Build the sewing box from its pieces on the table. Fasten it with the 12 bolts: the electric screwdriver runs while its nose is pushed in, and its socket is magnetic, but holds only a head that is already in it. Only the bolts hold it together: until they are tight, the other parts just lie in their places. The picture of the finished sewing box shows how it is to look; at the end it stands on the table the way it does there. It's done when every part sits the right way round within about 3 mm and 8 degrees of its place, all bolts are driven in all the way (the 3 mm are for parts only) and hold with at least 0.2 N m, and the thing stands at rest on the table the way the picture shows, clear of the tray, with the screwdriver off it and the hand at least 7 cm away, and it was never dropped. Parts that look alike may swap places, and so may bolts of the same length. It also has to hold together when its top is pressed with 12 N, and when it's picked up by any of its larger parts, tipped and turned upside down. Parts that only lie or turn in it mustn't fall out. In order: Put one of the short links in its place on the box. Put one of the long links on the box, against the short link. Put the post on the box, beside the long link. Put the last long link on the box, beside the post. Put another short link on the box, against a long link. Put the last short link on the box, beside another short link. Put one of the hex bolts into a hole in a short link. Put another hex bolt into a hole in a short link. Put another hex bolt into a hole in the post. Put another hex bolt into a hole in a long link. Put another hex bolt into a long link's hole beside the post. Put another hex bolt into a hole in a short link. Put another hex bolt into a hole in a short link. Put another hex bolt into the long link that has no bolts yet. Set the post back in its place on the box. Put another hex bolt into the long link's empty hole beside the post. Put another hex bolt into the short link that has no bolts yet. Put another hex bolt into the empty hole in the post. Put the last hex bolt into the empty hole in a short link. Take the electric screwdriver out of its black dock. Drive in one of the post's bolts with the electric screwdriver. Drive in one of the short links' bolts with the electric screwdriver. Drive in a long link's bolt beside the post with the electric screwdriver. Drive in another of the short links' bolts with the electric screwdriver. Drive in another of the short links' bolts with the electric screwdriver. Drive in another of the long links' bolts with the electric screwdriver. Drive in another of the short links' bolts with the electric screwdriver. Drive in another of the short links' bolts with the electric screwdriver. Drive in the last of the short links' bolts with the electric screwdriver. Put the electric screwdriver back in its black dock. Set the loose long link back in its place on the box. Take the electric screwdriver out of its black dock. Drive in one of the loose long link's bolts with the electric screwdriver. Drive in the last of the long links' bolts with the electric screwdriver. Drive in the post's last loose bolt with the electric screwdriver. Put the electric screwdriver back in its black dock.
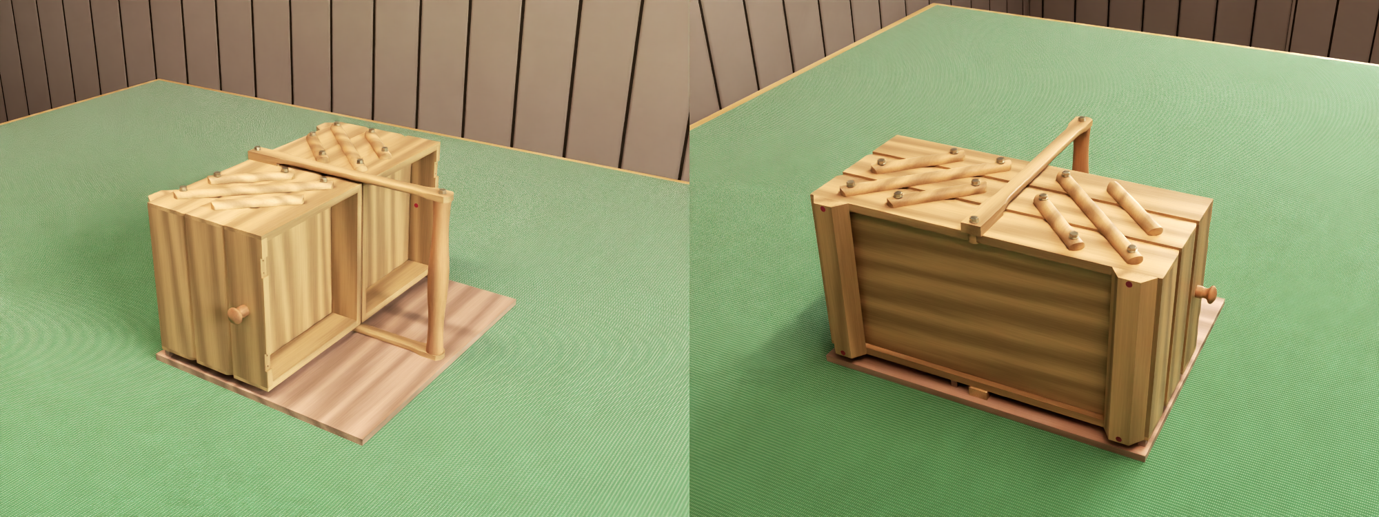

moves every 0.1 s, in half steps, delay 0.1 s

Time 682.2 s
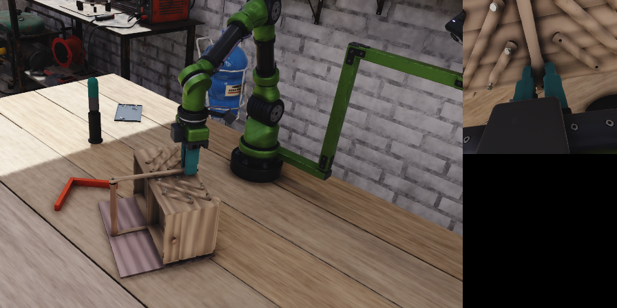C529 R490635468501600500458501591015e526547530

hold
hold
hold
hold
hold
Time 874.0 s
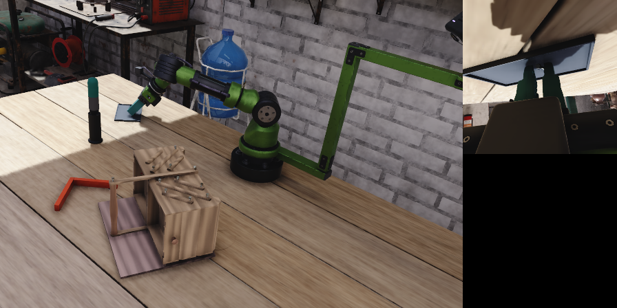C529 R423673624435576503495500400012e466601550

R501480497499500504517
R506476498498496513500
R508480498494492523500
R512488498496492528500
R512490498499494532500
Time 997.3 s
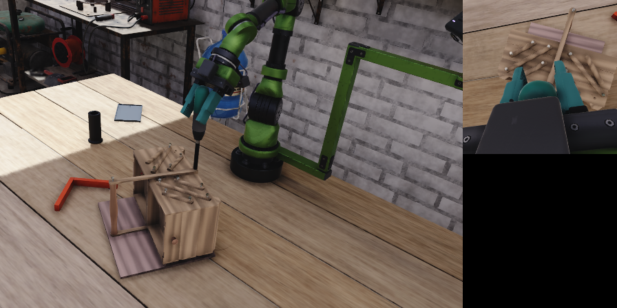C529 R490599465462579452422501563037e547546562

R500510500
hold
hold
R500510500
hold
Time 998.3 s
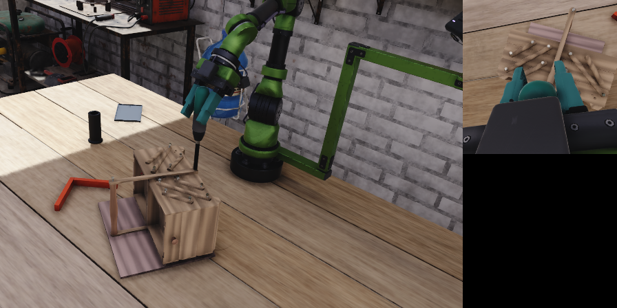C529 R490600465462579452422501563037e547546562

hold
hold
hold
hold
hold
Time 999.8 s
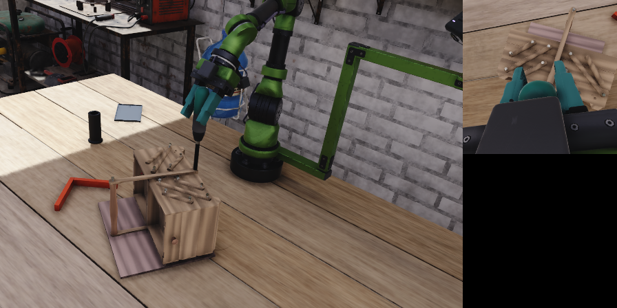C529 R490600465462579452422500563037e547546562

hold
hold
hold
hold
hold
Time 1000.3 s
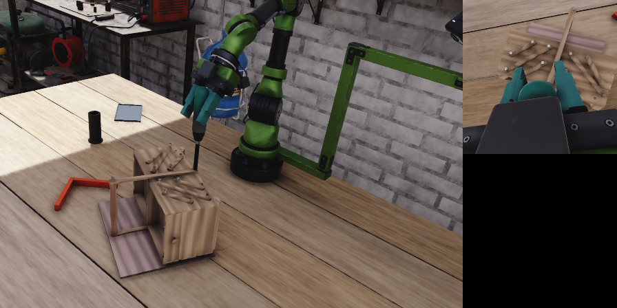C529 R490600465462579452422501563037e547546562

hold
hold
hold
hold
hold
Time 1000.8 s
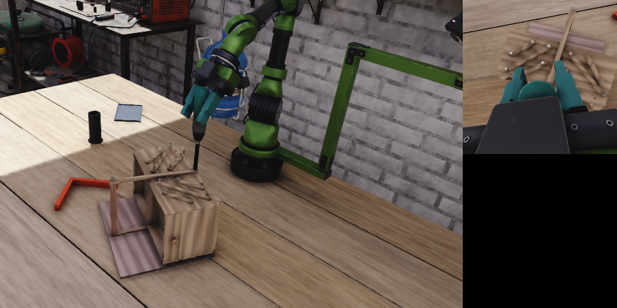C529 R490600465462579452422501563037e547546562

hold
hold
hold
hold
hold
hold
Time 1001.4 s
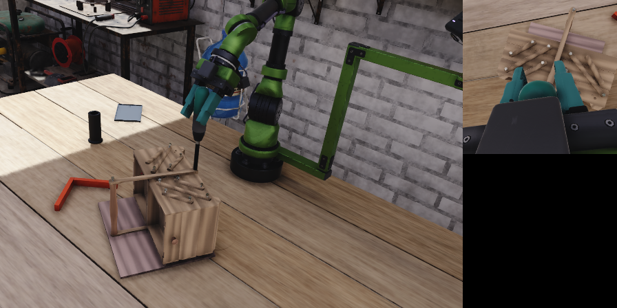C529 R490600465462579452422501563037e547546562

hold
hold
hold
hold
hold
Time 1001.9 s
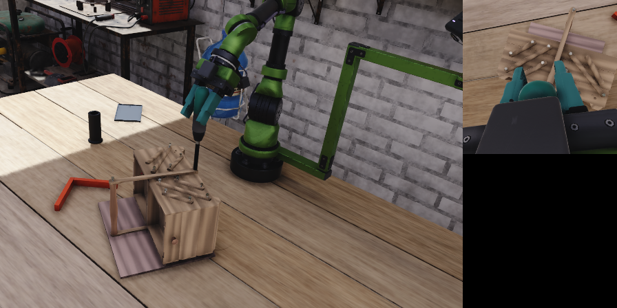C529 R490600465462579452422501563037e547546562

hold
hold
hold
hold
hold
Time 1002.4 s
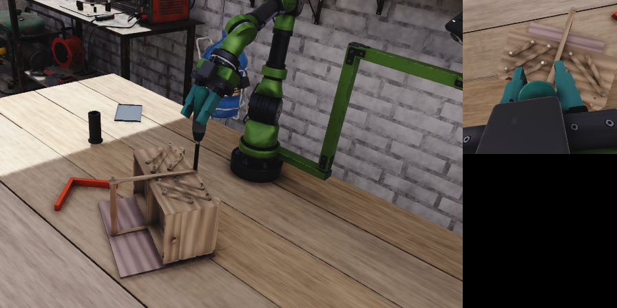C529 R490600465462579452422501563037e547546562

hold
hold
hold
hold
hold
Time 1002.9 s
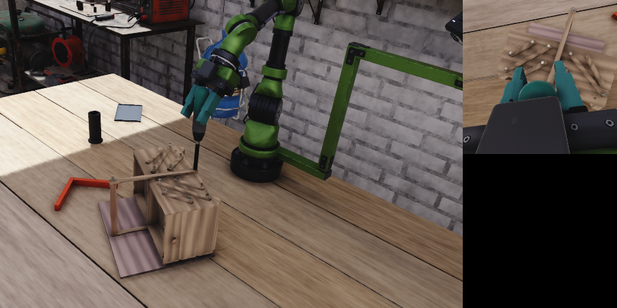C529 R490600465462579452422501563037e547546562

hold
hold
hold
hold
hold
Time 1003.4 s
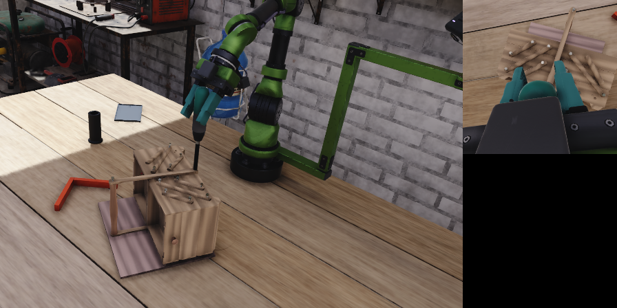C529 R490600465462579452422501563037e547546562

hold
hold
hold
hold
hold
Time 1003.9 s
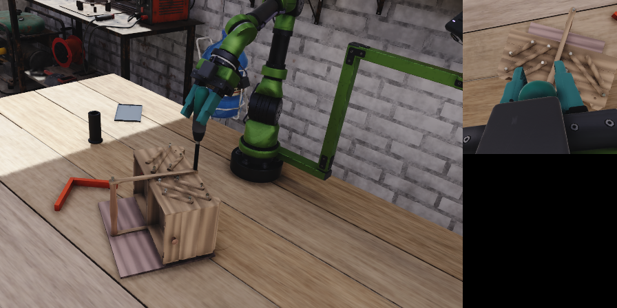C529 R490600465462579452422501563037e547546562

hold
hold
hold
hold
hold
hold
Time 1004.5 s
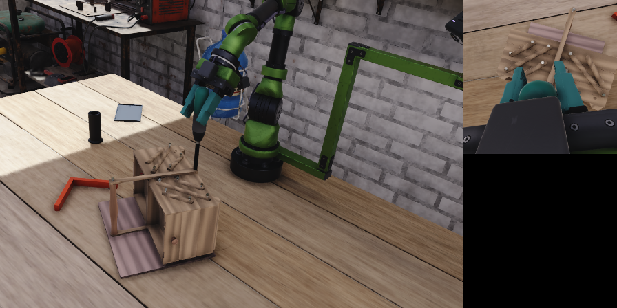C529 R490600465462579452422501563037e547546562

hold
hold
hold
hold
hold
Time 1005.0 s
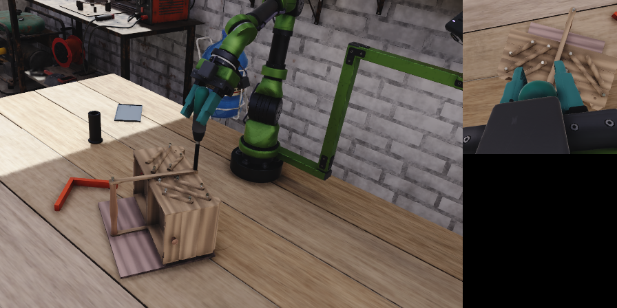C529 R490600465462579452422501563037e547546562

hold
hold
hold
hold
hold
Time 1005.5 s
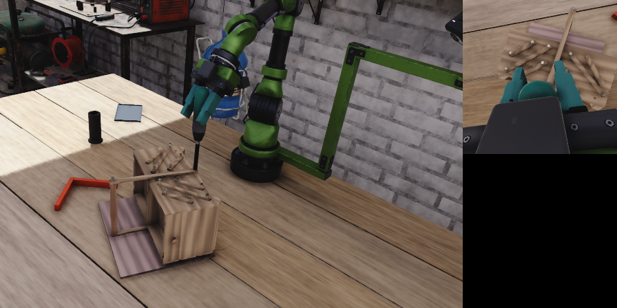C529 R490600465462579452422501563037e547546562

hold
hold
hold
hold
hold
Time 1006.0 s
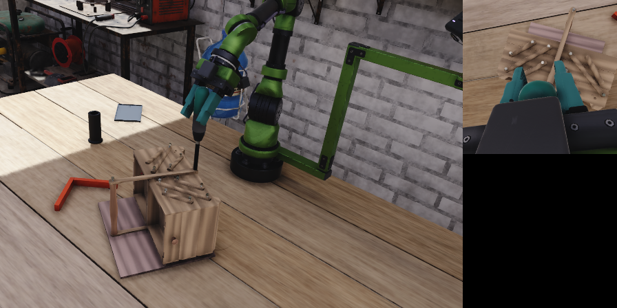C529 R490600465462579452422501563037e547546562

hold
hold
hold
hold
R500510500
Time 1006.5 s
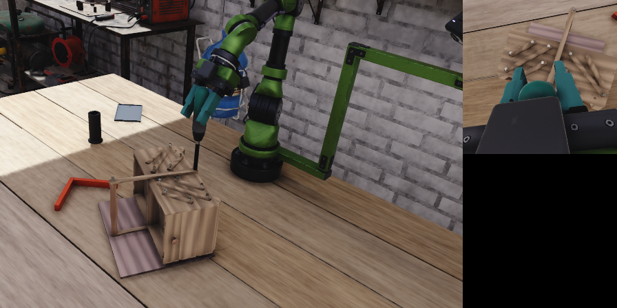C529 R490600465462579452422501563037e547546562

R500502500
R500494500
R500492500
R500492500
R500488500
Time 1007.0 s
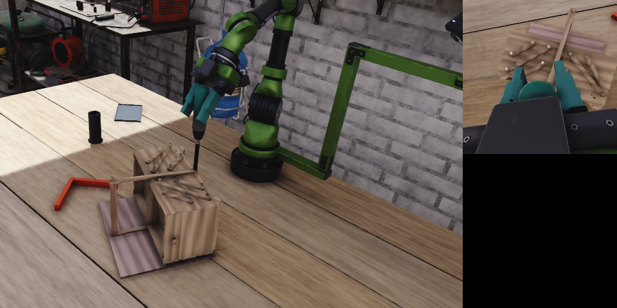C529 R490599465462579452422501563037e547546562

R500482500
R499478496
R492474488
R480482469
R468494451
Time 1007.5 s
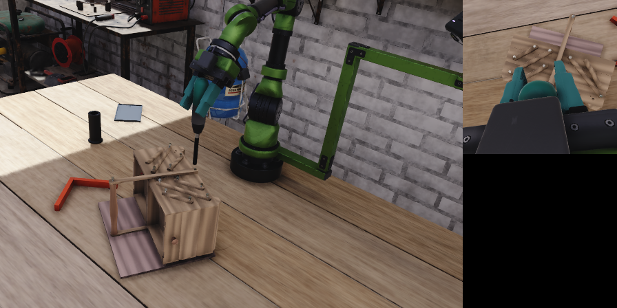C529 R489594463462579452422501563037e546546561

R465502448
R467502456
R477506472
R488510487
R496508495
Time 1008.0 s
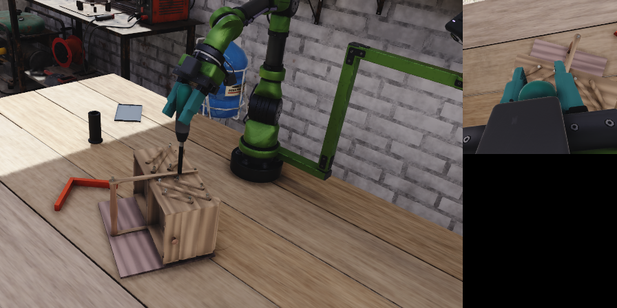C529 R481595453462579452422501563037e541544548

hold
hold
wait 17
R500500500
R501502502
R501504502
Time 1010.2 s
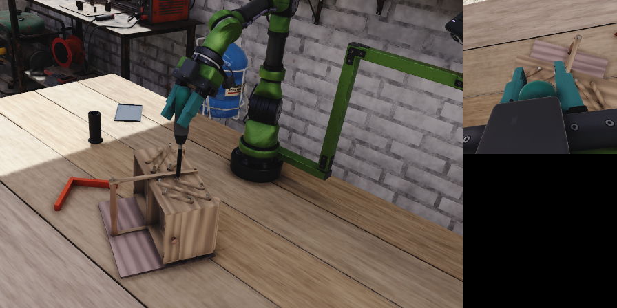C529 R481596452462579452422501563037e540544547

R498502501
R498502501
R500502500
R500502500
R501502502
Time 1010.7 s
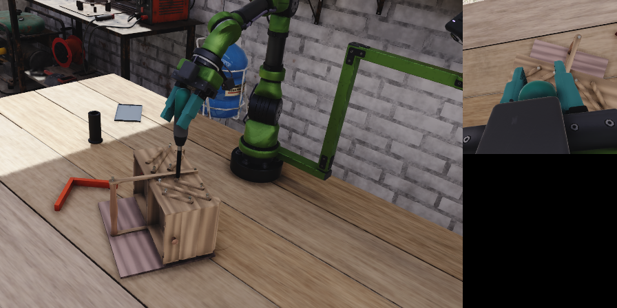C529 R481597452462579452422501563037e540544547

R499502504
R500502506
R500502506
R499502504
hold
